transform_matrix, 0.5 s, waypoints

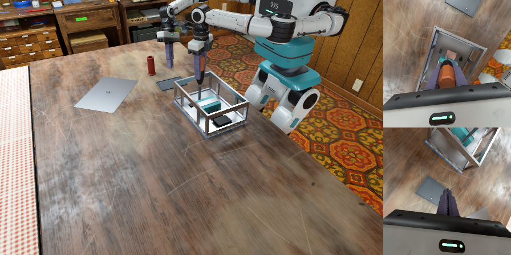R 566 -229 877, 16 42 -90, 85 41 34, 2. L 529 23 942, -1 0 -100, -85 -53 1, 34. Base. Camera 1041 936 1522, -35 -68 -65, -89 46 0
right matrix: -0.507 0.848 0.157 0.566 0.813 0.409 0.415 -0.229 0.288 0.338 -0.896 0.877; gripper: 0.002
left matrix: 0.528 -0.849 -0.008 0.529 -0.849 -0.528 -0.005 0.023 0.000 0.009 -1.000 0.942; gripper: 0.034
base: 0.000 0.000 0.000

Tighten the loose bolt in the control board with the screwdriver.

right matrix: -0.022 0.983 0.183 0.550 0.778 -0.098 0.620 -0.234 0.627 0.156 -0.763 0.914; gripper: 0.000
left matrix: 0.527 -0.850 -0.003 0.534 -0.850 -0.527 -0.003 0.028 0.001 0.004 -1.000 0.934; gripper: 0.024
